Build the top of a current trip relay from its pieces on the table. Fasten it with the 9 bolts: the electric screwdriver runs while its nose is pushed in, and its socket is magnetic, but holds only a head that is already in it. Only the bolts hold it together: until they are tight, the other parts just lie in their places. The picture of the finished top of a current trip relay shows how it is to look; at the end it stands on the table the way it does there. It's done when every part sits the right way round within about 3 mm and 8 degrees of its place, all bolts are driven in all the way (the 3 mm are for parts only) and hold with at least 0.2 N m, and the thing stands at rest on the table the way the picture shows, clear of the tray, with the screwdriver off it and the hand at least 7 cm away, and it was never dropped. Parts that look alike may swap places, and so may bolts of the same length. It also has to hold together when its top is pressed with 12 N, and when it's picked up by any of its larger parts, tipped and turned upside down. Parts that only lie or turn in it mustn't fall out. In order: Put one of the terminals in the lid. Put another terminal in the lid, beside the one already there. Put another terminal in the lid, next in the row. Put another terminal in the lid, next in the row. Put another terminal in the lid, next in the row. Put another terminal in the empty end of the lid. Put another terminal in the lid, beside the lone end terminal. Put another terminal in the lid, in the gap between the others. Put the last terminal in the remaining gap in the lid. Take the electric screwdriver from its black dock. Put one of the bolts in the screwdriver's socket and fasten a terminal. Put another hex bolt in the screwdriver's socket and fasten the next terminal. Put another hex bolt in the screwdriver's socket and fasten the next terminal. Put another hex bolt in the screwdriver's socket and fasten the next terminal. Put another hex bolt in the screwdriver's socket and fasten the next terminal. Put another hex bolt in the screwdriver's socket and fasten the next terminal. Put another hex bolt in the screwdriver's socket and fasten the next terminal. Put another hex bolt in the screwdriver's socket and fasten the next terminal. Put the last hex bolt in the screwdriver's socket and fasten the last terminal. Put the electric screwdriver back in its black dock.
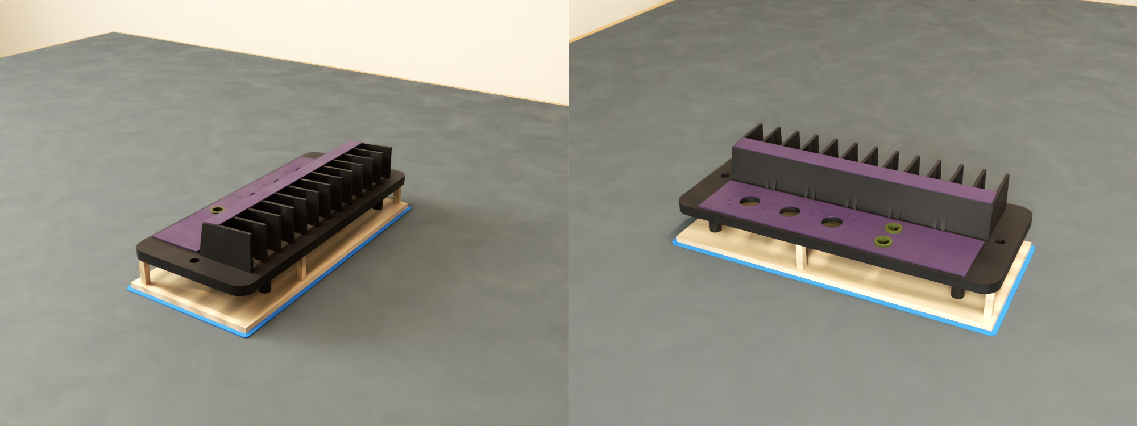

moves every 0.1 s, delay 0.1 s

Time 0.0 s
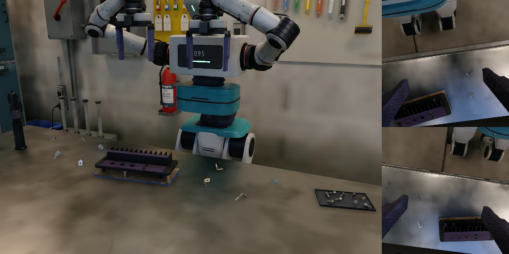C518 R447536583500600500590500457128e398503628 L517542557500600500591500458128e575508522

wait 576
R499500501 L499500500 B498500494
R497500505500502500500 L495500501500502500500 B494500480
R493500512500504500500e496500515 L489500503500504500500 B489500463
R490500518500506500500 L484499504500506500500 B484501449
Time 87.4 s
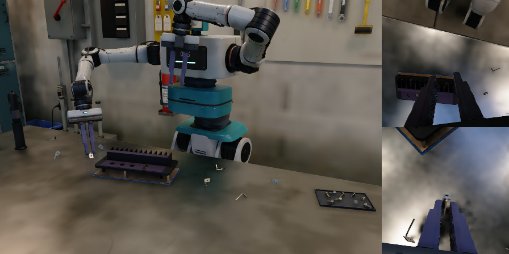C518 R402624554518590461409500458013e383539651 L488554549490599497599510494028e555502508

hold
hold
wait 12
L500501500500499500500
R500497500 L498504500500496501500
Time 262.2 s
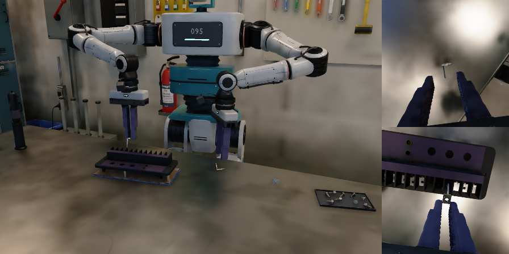C518 R448601533500600499403500526013e394513581 L530615522499600501477499597040e604532528

L502511500
L500507501
L500503501500500500500
hold
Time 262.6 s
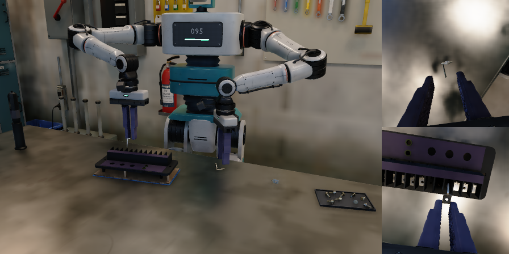C518 R448601533500600499403500526013e394513581 L531618522500600500480500598040e604533528

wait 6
R500502501
R500505501
R500508500
R500511500
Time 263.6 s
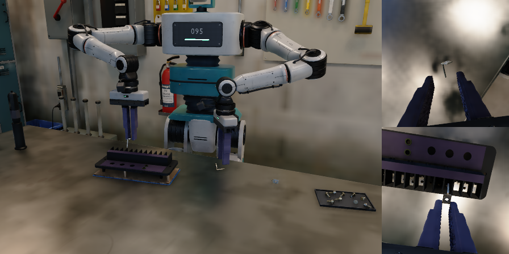C518 R448602533500600499403500526013e394514581 L531618522500600500480500598040e604533528

R500513500
R500513500
R500509500
R500505500
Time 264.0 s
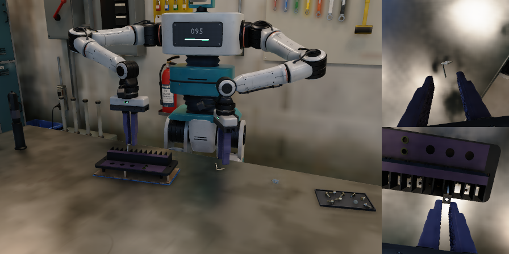C518 R448607533500600500403500526013e394517581 L531618522500600500480500598040e604533528

R500503500
hold
hold
hold
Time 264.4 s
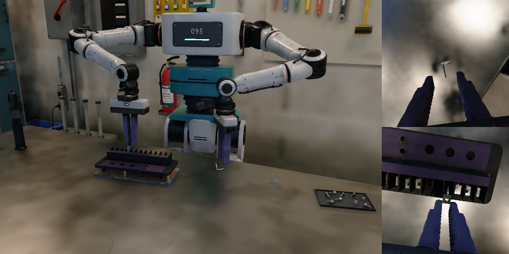C518 R448609533500600499403500526013e395517581 L531618522500600500480500598040e604533528

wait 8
R499501500
R499502500
R499503500
R500504500
R500504500
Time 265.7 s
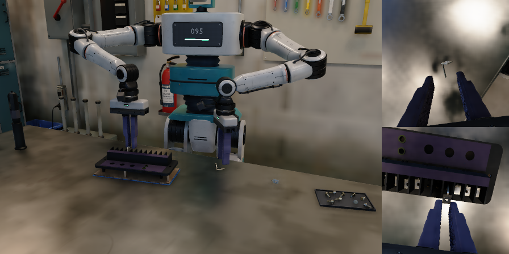C518 R447610533500600499403500526013e395518581 L531618522500600500480500598040e604533528

R500504500
R500504501
R500503501500500502500
R499502500501500504500e507496491
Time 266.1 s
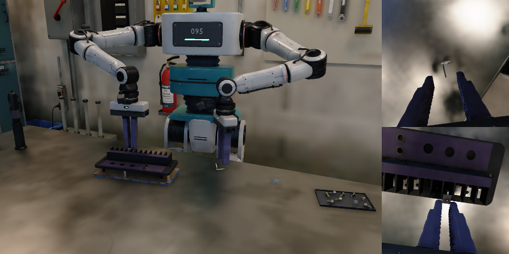C518 R447611533500600499403500526013e395518580 L531618522500600500480500598040e604533528

R499501500501500504500
R500501500500500499500
R501501500499500495500
R500501500498500493500 L499500500
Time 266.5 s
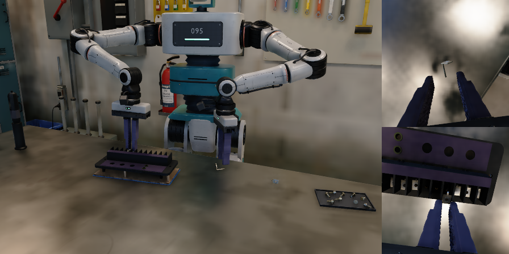C518 R447612533498600500403498526013e395518580 L531618522500600500480500598040e604533528

R500501500499500495500
R500500500500500501500
R500500500502500505500
R500501500502500507500
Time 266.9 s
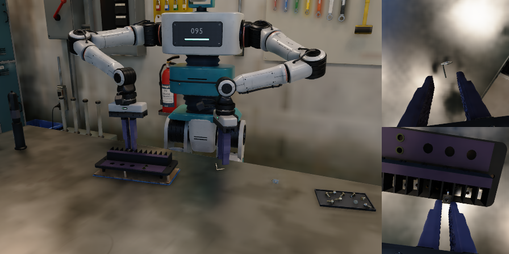C518 R447612533501600499403501526013e395518580 L531618522500600500480500598040e603533528

R499501500501500505500
R500501500500500499500
R500500499499500495500
R500500500498500493500
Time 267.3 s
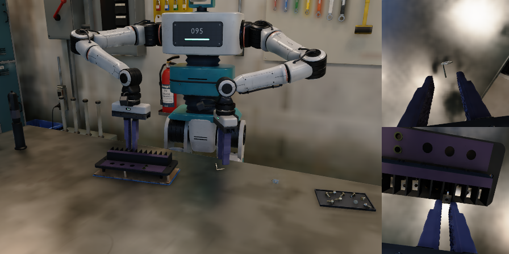C518 R447612533498600500403498526013e395518580 L531618522500600500480500598040e603533528

hold
R500501500500500501500
R500501499501500505500
R500500499502500507500
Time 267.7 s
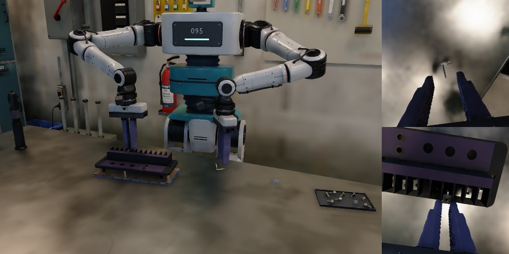C518 R447613533501600499403501526013e395518580 L531618522500600500480500598040e603533528

R499500500502500505500
R500501500500500499500
R499502500499500496500
R499503500499500497500
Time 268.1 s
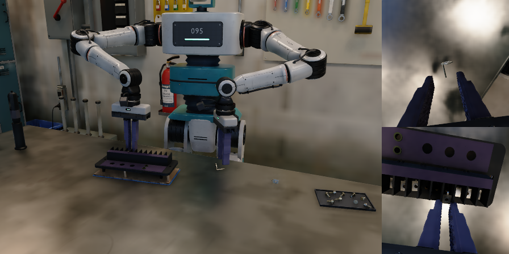C518 R447613533498600500403498526013e396519579 L531618522500600500480500598040e603533528

R500503499
hold
hold
hold
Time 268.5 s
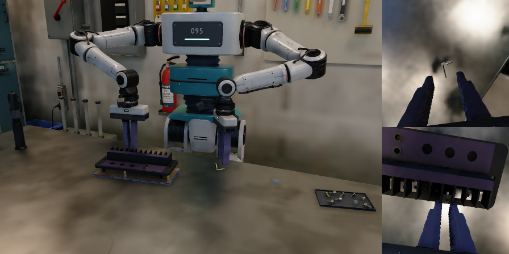C518 R447614532500600500403500526013e396519580 L531618522500600500480500598040e603533528

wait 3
R500501499
R500502499
R500502500500500500514
R500501500500500500507
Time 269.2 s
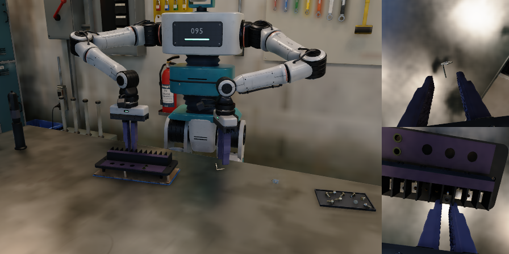C518 R447614532500600500403500525013e396519579 L531618522500600500480500598040e603533528

hold
hold
hold
hold
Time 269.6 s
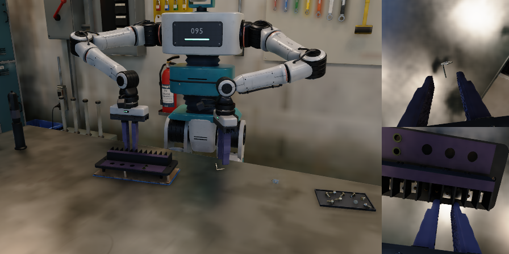C518 R447614532500600500403500525020e396519579 L531618522500600500480500598040e603533528

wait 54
L500500500500500500473
L500500498
L499501497
L496503494
L494505491
L494506490
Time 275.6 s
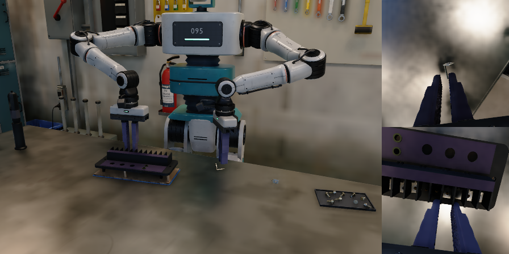C518 R447614532500600500403500525020e396519579 L529619520500600500480500598013e601534527

L495505491
L496504497
L497503503
L499502506500500500505
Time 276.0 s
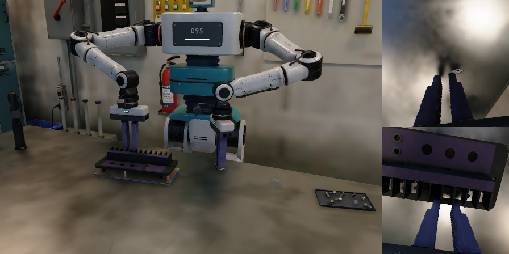C518 R447615532500600500403500525020e396519579 L527621518500600500480500598013e599535527

L502501508
L506501509
L508501508
L507504505
